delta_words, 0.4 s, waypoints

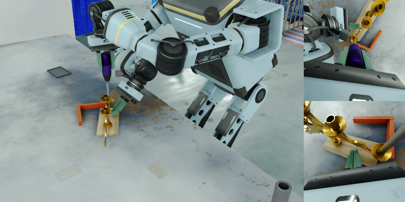R -143 661 1107, -59 70 -41, -57 0 82, 0. L -171 491 1166, 2 100 -2, -92 1 -39, 36. Base. Camera 1442, 0 48 88, 100 -1 0

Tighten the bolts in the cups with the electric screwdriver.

R down 6 away 1 tipaway 1 tipright 1 open 5 L left 1 tipaway 0 close 36 B500500500
